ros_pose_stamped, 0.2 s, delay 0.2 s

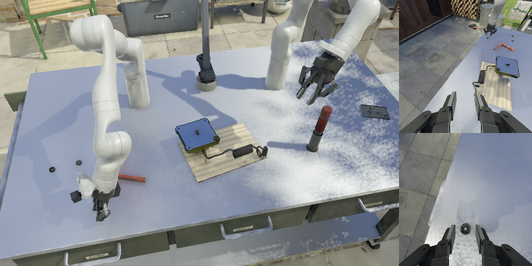R 630 -508 52, 9 -33 -94, -97 -26 0, 36. L 502 225 331, 35 -61 -70, -87 -50 0, 33. Camera 1248 -285 1064, -66 13 -74, 19 98 0
right_pose: {position: {x: 0.6300, y: -0.5076, z: 0.0523}, orientation: {x: 0.781, y: -0.600, z: 0.137, w: 0.107}}
right_gripper: {position: 0.0363}
left_pose: {position: {x: 0.5021, y: 0.2247, z: 0.3311}, orientation: {x: 0.799, y: -0.463, z: 0.333, w: 0.192}}
left_gripper: {position: 0.0333}

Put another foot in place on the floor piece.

right_pose: {position: {x: 0.6300, y: -0.5070, z: 0.0500}, orientation: {x: 0.781, y: -0.600, z: 0.139, w: 0.106}}
left_pose: {position: {x: 0.5021, y: 0.2249, z: 0.3311}, orientation: {x: 0.799, y: -0.463, z: 0.333, w: 0.192}}
